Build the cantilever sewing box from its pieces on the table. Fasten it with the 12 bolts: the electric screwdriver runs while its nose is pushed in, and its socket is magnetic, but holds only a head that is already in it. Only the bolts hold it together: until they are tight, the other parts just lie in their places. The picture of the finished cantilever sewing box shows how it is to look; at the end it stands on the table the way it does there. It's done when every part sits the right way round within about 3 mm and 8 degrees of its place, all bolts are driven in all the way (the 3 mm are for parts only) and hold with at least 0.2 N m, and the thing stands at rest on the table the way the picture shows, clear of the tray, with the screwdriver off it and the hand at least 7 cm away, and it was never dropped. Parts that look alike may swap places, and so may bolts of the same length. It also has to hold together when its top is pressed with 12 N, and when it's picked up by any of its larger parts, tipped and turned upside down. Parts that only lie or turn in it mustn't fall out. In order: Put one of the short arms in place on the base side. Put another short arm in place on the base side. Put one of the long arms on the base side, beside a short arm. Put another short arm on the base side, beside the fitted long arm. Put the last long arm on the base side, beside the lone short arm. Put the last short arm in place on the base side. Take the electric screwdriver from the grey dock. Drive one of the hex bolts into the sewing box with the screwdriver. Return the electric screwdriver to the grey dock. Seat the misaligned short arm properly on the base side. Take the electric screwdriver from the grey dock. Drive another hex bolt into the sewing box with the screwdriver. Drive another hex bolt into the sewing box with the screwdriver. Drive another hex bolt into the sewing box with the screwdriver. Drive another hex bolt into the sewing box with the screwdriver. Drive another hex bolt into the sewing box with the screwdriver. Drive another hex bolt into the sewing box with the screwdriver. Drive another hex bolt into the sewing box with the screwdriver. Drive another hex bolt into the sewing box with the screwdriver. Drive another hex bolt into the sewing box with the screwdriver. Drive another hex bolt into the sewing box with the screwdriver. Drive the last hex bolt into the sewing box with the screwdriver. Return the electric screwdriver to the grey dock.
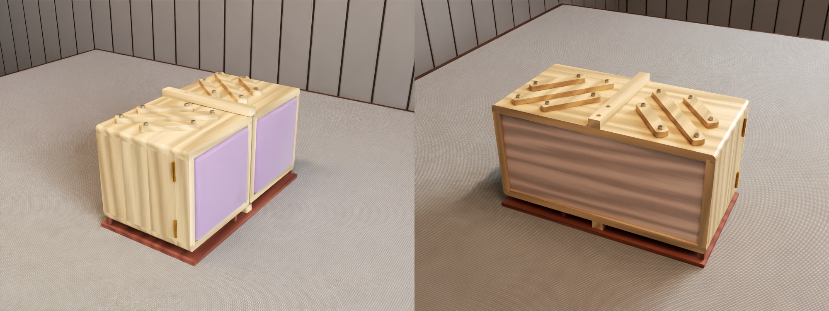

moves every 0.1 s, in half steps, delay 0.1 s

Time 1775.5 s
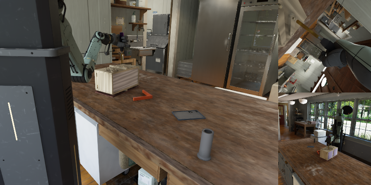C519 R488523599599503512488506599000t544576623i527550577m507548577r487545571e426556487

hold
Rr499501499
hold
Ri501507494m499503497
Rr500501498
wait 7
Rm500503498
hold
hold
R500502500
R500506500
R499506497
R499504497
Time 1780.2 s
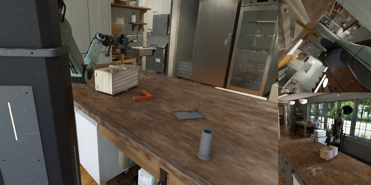C519 R489527598599505512488506599000t544576623i527550577m507548577r486545571e427557486

R503514499
Rm500503497
R502506501r500501498
R499502502m499503497
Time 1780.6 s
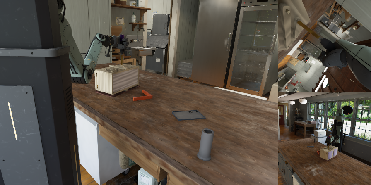C519 R489527598599505513487505599000t544576623i527550577m507548577r486545571e427557485

R499502502
hold
R500508500r501501498
R503512499
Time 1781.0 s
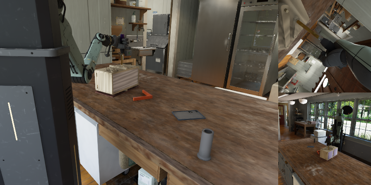C519 R489527598599505512488506599000t544576623i527550577m507548577r486545571e427557486

R504514500
Ri500507493r500501498
R503508499
R500502500
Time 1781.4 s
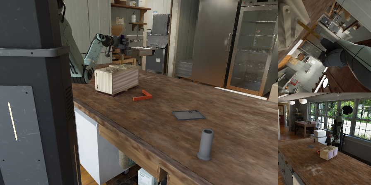C519 R489527598599506513487505599000t544576623i527550577m507548577r487545571e427557485

R499500502
Rm501504498
R502508501
R503512499
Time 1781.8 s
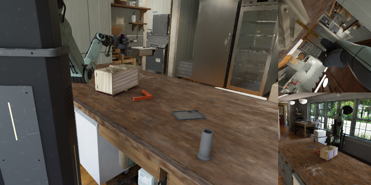C519 R489527598599505512488506599000t544576623i527550577m507548577r487545571e427557486

R503514499
Rm500503497
Rm500503496
hold
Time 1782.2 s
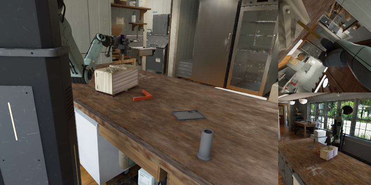C519 R489527598599506512487505599000t544576623i527550577m507549578r487545571e427557485

Ri501507494r499502498
hold
hold
hold
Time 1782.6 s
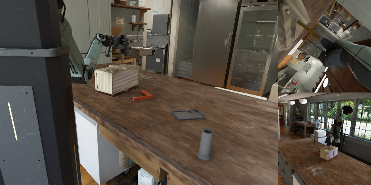C519 R489528598599506512488505599000t544576623i527550577m507548577r486545571e427557485

hold
R502508501m499503497
R502504501
R502498501r500502498
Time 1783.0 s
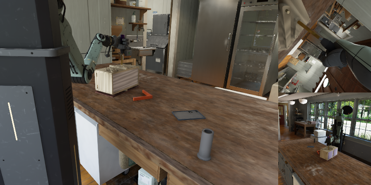C519 R489528598599506512488505599000t544576623i527550577m507548577r486545571e427557486

R499490502
R496484500
R494478499i501507493r501501498
R494478499
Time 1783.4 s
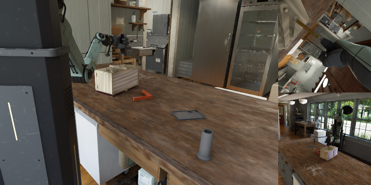C519 R489526598599505512488506599000t544576623i527550577m506548577r486545571e427557486

Rm501504497
R500496500
hold
hold
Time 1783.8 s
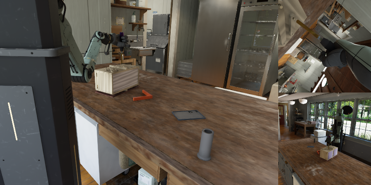C519 R488523598599503512488506599000t544576623i527550577m507548577r487545571e426556487

Rr499502498
hold
hold
Rm499504497
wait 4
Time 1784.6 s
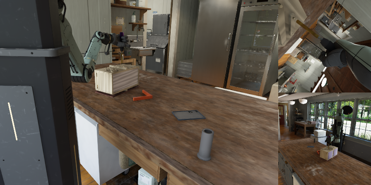C519 R488523598599503512488506599000t544576623i527550577m507548577r486545571e426556487

hold
Ri501507494
hold
hold
Rm500504497
hold
hold
hold
hold
Rm501504496
hold
hold
hold
Rr500502498
hold
Rm499504497
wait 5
Ri500507493
hold
hold
hold
hold
Rr500501498
hold
hold
hold
hold
Ri501507493
Rm501504497
hold
hold
hold
R502496497501502503500
R517476485499506506500
R537454471499508509500m499504497
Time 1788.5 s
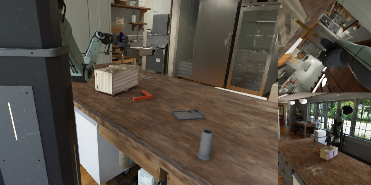C519 R489523598599503511488506599000t544576623i527550577m508548577r487545571e426556487

R556448455500512514500
R567454442498518518500
R570472437497520520500i501507494
R569488435498520518500
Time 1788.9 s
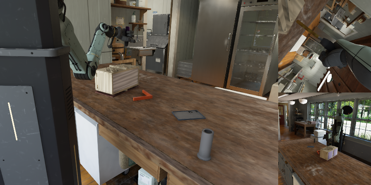C519 R500514588599512502497507600000t544576623i527550577m507548577r487545571e432552490

R570502433500522519500
R568506432500522519500
R565514430500522519500r500502499
R561518429500522519500
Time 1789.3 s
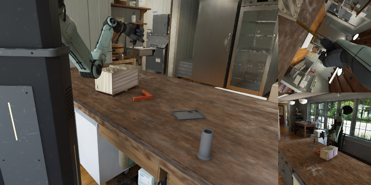C519 R515514573596525487512508599000t544576623i527550577m507548577r487545571e440551490

R559520428500522519500
R557520427503522518500m500504496
R557524424503522518500
R558526423501524517500
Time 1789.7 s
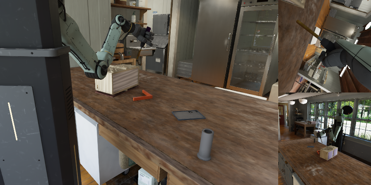C519 R529519556588538472526510596000t544576623i527550577m507548577r487545571e447551487

R558530426501524517500r500502498
R556534429503522518500
R554534425504522517500
R553534420504524517500
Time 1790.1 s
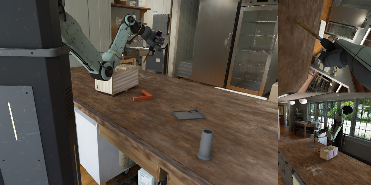C519 R541527539577549458541513590000t544576623i527550577m507548577r487545571e455551482

R550536420504524517500
R547536421504524517500r499501498
R544536422504524517500
R543536423504524517500
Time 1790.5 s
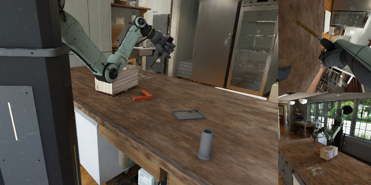C519 R552536520562558447555516582000t544576623i527550577m507548577r487545571e463552476

R541538419505526515500i501507493
R541540415505526515500
R540544417505526515500
R539544418505526515500r500501498
